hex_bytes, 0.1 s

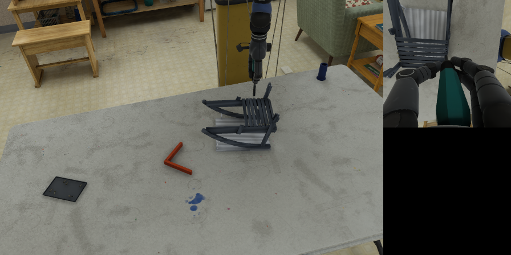R 216 789 1195, -1 100 4, 3 -4 100, 17, tips 0 -23 176, 15 16 177, -15 18 177. Base. Camera 1038, -5 66 75, 100 7 0

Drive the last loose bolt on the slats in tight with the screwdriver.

7EF802818800800800FB3800800800800800800800800800800800800
